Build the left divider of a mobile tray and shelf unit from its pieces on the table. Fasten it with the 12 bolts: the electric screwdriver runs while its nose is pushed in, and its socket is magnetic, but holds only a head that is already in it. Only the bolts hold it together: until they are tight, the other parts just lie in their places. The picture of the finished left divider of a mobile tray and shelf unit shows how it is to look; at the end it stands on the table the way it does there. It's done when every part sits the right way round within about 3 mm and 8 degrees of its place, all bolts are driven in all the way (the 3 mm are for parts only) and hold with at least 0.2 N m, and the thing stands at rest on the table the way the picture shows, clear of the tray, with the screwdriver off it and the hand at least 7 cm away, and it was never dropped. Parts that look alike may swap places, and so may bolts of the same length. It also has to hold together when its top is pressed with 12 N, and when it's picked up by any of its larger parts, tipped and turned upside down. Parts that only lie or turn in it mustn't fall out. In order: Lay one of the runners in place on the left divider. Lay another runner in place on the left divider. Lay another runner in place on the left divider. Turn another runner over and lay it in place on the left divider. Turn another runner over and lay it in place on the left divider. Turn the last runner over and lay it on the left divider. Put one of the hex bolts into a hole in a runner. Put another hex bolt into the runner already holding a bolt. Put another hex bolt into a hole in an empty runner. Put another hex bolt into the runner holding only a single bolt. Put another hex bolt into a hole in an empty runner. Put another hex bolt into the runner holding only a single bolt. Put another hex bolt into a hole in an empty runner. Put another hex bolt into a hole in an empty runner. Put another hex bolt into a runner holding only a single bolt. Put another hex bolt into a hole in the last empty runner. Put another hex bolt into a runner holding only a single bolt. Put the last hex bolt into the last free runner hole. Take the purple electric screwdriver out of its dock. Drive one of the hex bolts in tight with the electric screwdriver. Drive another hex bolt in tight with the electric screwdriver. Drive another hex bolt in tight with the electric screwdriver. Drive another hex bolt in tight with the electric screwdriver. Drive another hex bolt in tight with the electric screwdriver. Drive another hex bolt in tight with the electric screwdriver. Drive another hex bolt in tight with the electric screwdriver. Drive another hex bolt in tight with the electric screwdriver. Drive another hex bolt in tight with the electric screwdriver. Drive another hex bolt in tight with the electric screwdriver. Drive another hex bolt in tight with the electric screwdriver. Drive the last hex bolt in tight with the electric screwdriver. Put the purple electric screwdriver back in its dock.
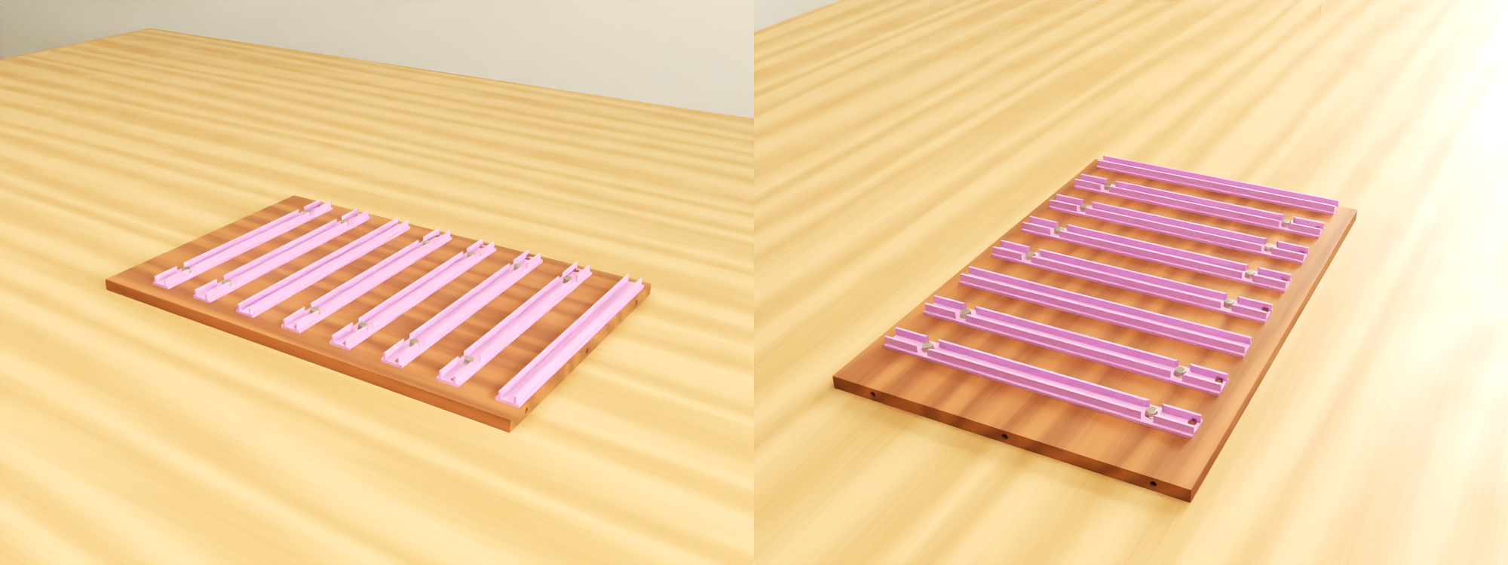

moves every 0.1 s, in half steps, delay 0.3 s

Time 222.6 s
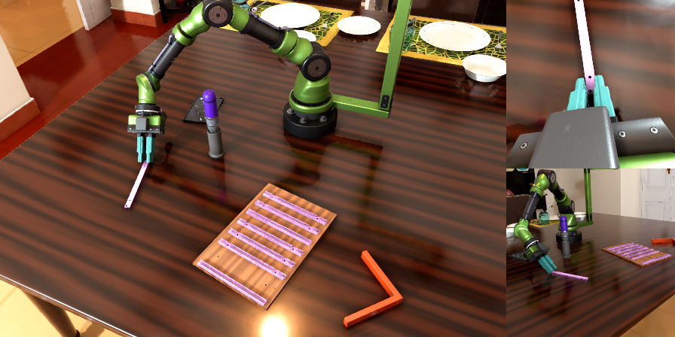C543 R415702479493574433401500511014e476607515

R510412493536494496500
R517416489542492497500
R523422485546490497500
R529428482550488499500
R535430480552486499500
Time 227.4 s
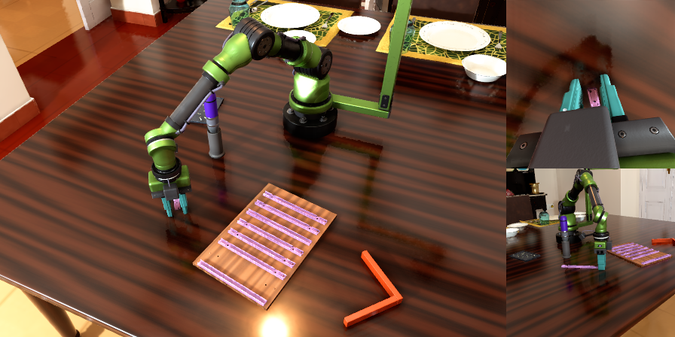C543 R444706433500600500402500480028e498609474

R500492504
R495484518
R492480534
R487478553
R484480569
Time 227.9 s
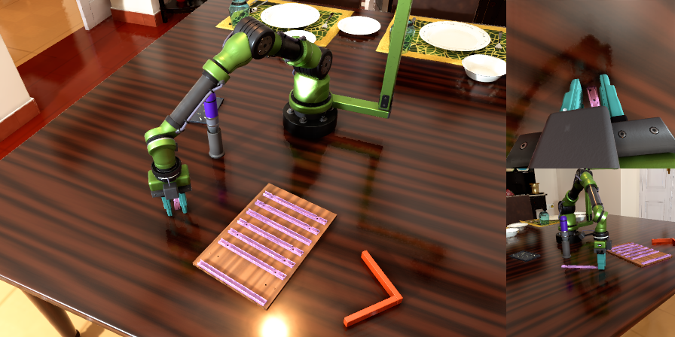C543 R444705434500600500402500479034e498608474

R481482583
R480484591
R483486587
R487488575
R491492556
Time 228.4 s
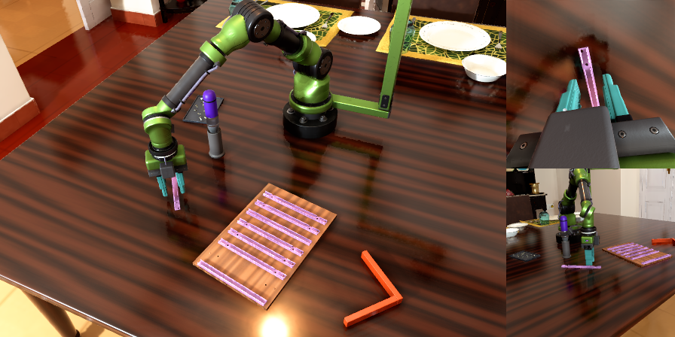C543 R441700449500600500402500479035e497601482

R492496536
R495498516
hold
hold
hold
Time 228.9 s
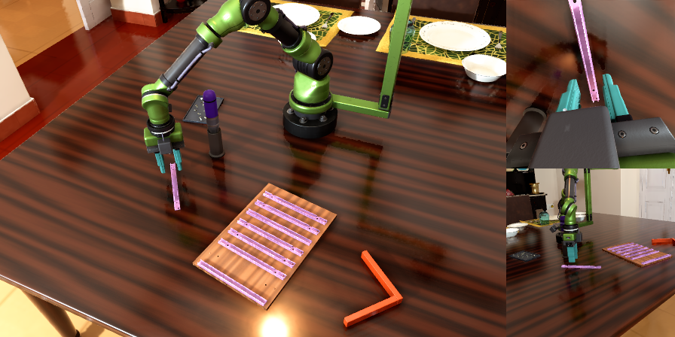C543 R437697466500600500402500479035e496595491

R500500500
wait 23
R500502500500500500494
R502506496
R504514492
R505524488
R503530488
R501528490
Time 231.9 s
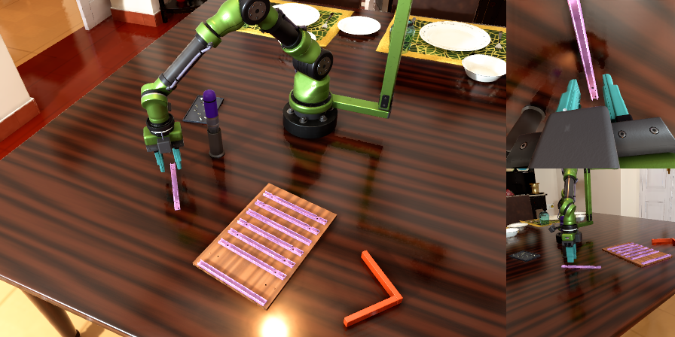C543 R437697467500600500402500480035e496596491

R500524494
R502518496
R502512498e501506490
R500504500500500500503
R500500500500500500494
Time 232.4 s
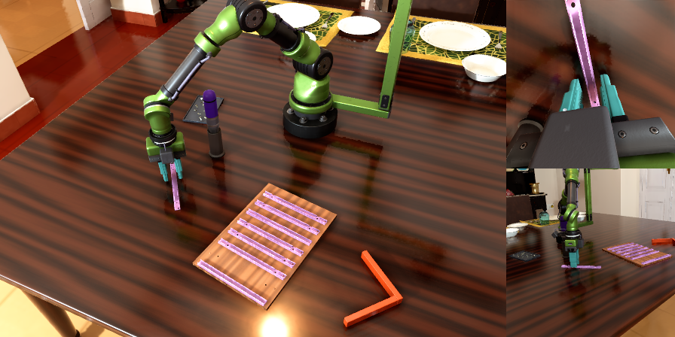C543 R438704464500600500402500479029e494599488

R500500500
hold
hold
R500500500500500500494
hold
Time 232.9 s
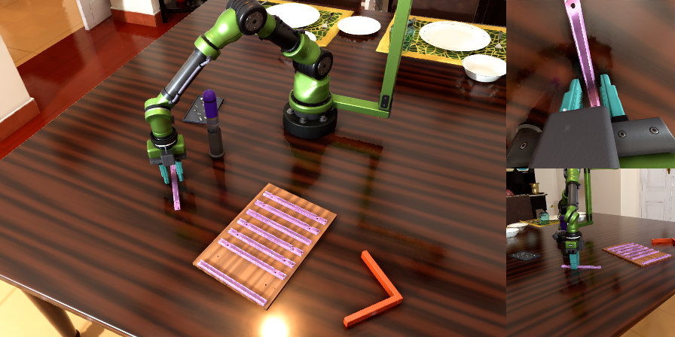C543 R438706464500600500402500480029e494600487

R500500500500500500494
hold
R500500500500500500495
hold
hold
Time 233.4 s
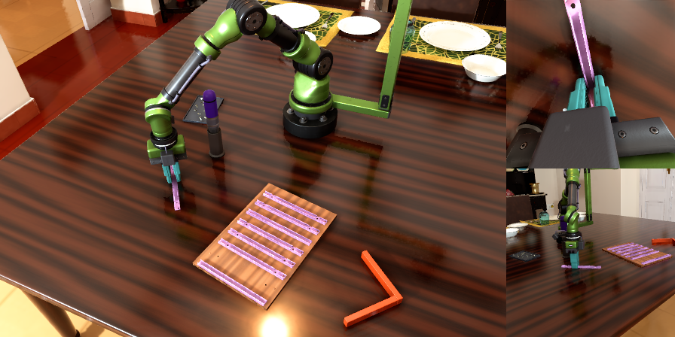C543 R438706464500600500402500480014e494600487

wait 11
R500498500
R500494498
R500486496
R502478492500498500500
R509470485500494500500
R520464467500490500500
R531464450500486500500
R542472433500480500500
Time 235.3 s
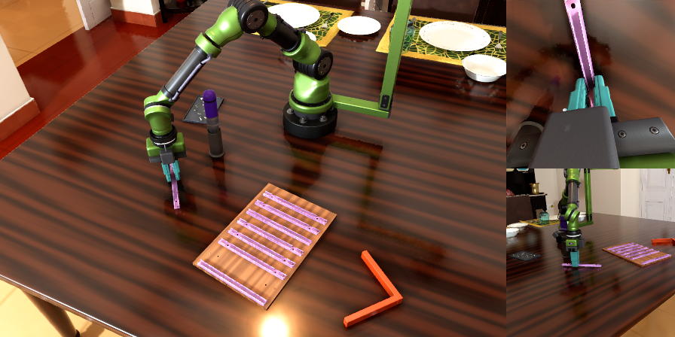C543 R438703463500600500402500479013e495598487

R549482421500476500500
R549492417500476500500
R549500415500476500500
R550502413500474500500
R550500409500474500500
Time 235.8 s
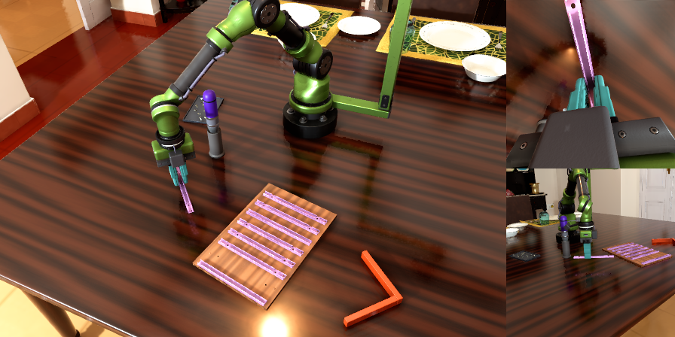C543 R447695449500600500407500465013e502595485

R548500411500476500500
R546500413498476500500
R549502415498474500500
R555504415498474500500
R556508413500476500500
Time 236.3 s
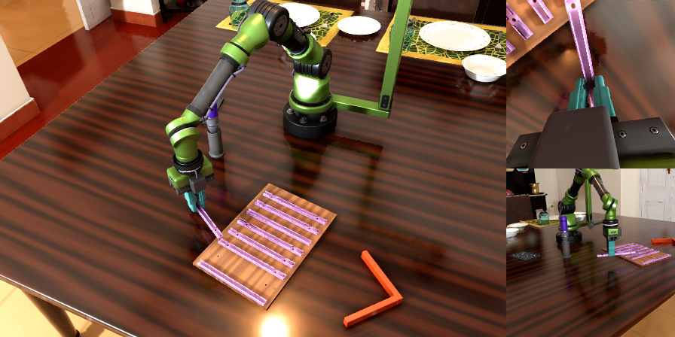C543 R460695425500600501417500444013e506600476

R551510415500476500500
R549516423500478500500
R540520432498480500500
R529522448498484500500
R518522463498490500500
